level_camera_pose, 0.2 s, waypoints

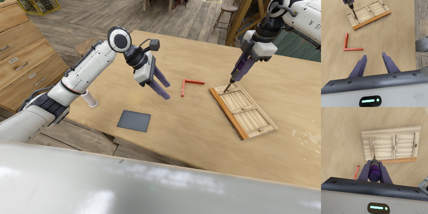R 354 369 419, 2 100 0, 3 0 -100, 29. L 27 384 340, 57 82 -3, -6 1 -100, 60. Base. Camera 520, 0 84 55, 100 0 0
R589592355502600500503500400029 L507596335557582497494501400060 B500500500

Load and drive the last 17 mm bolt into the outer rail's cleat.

R589594355502600500503500400000 L507596335557582497494500400060
